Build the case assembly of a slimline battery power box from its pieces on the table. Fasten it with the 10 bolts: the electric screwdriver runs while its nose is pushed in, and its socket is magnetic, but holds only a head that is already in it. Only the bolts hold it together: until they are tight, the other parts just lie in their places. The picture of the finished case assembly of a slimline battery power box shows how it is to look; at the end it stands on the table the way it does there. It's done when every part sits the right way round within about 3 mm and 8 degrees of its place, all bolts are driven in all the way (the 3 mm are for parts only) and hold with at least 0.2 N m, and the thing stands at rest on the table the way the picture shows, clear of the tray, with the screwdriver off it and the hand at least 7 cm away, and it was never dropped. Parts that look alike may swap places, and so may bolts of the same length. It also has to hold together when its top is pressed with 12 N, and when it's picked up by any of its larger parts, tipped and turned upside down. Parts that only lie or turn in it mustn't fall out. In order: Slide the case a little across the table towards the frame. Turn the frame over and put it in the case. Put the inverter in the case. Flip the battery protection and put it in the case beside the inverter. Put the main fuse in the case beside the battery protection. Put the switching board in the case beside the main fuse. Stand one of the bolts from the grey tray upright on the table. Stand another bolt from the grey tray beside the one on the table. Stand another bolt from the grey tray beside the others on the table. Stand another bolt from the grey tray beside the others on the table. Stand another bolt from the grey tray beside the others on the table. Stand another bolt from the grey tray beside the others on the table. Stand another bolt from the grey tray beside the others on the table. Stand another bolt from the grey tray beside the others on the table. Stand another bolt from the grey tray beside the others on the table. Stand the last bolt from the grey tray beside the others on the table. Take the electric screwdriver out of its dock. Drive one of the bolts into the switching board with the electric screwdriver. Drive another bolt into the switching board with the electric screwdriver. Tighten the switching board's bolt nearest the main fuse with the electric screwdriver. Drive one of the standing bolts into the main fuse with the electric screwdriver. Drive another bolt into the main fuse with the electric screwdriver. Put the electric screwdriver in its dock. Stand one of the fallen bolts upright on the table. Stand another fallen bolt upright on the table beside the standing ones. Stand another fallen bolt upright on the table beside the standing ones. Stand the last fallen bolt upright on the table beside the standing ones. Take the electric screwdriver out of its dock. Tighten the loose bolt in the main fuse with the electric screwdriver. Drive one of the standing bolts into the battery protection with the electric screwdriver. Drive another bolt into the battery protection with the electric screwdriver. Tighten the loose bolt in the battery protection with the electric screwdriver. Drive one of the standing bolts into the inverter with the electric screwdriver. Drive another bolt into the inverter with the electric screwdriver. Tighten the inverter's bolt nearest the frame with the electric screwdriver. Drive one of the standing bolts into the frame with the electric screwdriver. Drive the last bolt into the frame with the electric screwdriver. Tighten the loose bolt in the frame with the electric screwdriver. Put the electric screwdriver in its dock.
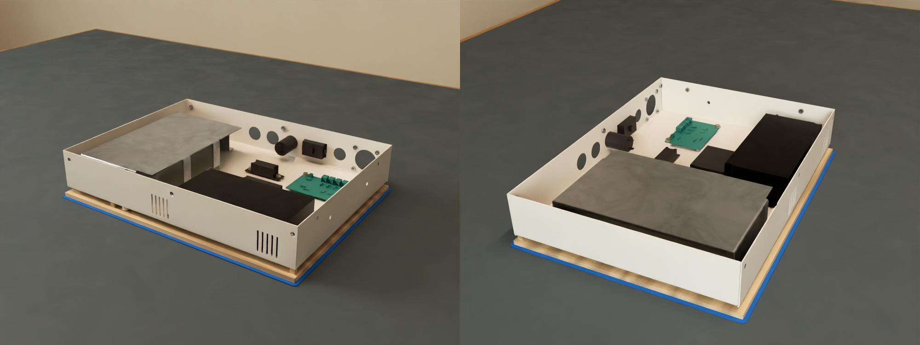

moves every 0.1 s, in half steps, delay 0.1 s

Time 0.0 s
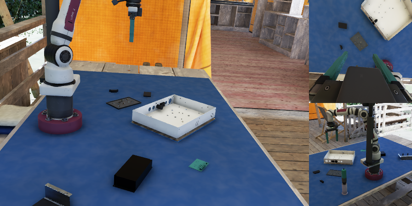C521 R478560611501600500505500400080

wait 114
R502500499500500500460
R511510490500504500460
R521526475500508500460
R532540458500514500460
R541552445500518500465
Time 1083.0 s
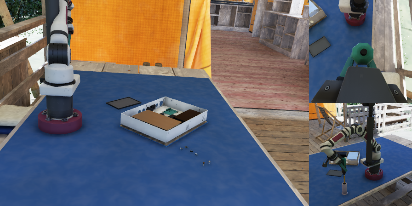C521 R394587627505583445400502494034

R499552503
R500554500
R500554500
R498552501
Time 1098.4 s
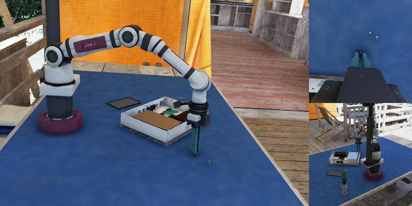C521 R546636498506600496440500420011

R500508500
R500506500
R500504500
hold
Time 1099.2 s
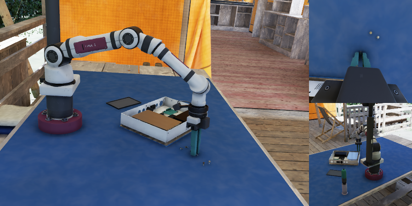C521 R546639498506600496440500420011

R500504500
R500500500
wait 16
R499500498500502500497
hold
hold
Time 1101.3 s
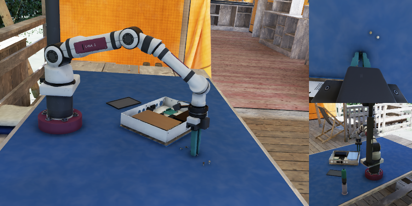C521 R546639498506600495439500421011

hold
R500500500500500500497
hold
hold
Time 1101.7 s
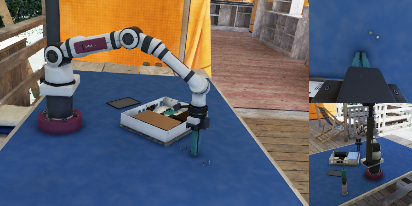C521 R546639498506600495439500421006

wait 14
R500496500
R500492500
R498486501
R498482501
R500482500505504502500
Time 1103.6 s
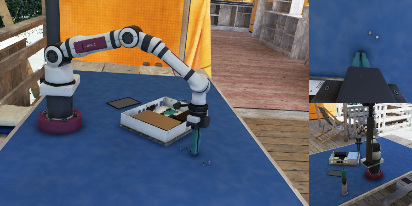C521 R546637498506600495439500421006

R502486499513512504500
R503492501524522503500
R503496501533530503500
R502498499537534506500
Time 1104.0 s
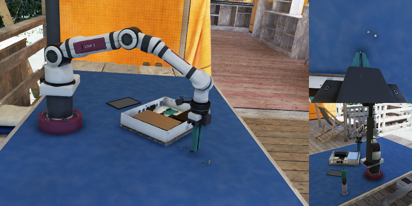C521 R546634498504600505432506427006

R504500498539536505500
R504500498538538503500
R502500499538540503500
R502500499538538503500
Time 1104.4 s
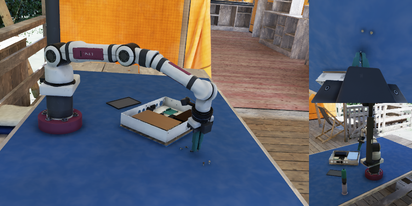C521 R547633499506595531414521453006

R502500499537538501500
R504500500537540501500
R504500500535540502500
R504498498534540500500
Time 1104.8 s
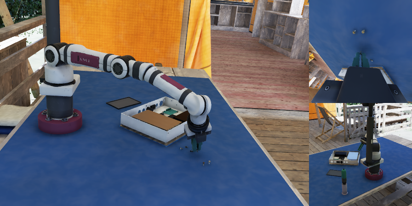C521 R547633499517583553405527487006

R504498498534542500500
R504498498534542500500
R504498498533542499500
R501498497531542499500
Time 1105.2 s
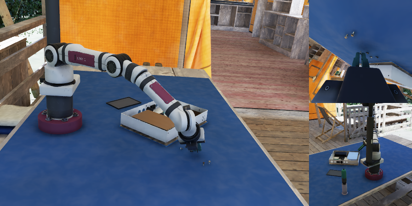C521 R548633499538566565408525529006

R501498497531542499500
R504498498530542498500
R504498498530544498500
R504498498530544498500
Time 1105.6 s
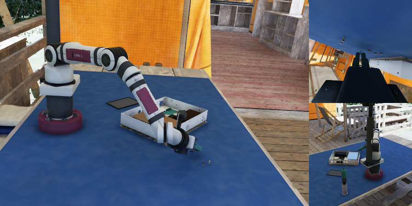C521 R549632499557552564420516558006

R504500498528542497500
R504504498523536497500
R503512496517526498500
R502516499509516500500
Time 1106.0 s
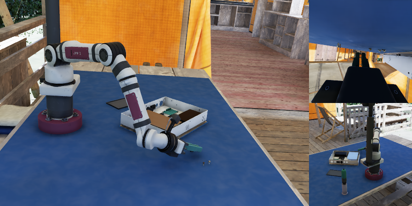C521 R550632499577538552443503582006

R500514500
R501510502
hold
hold
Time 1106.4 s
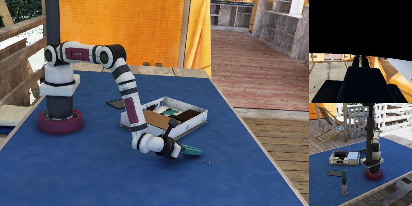C521 R551635499580536548449500586006

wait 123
R500500500500500500500
hold
hold
hold
hold
hold
hold
hold
hold
hold
hold
hold
hold
hold
hold
hold
hold
hold
hold
hold
hold
R500500500500500500505
hold
hold
hold
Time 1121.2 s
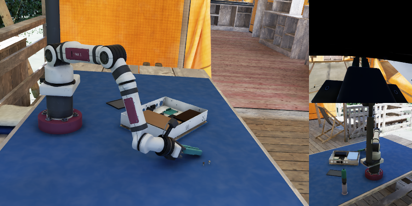C521 R551635499580536548449500586011

hold
R496498497
R490496494
R486492491
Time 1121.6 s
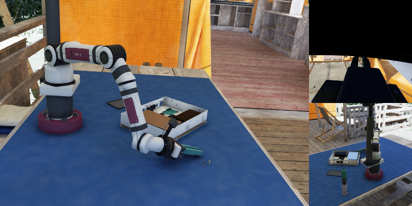C521 R550635499580536548449500586011

R483490489
R485486492495492498500
R487484498486480498500
R491486500476470497500
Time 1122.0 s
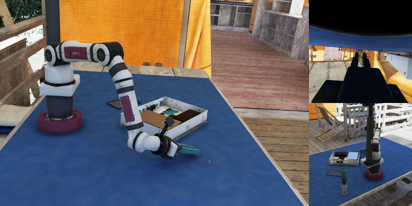C521 R547633497579536549447501585011

R496488505470462495500
R497490506468458494500
R497494506465458493500
R499496507465458493500
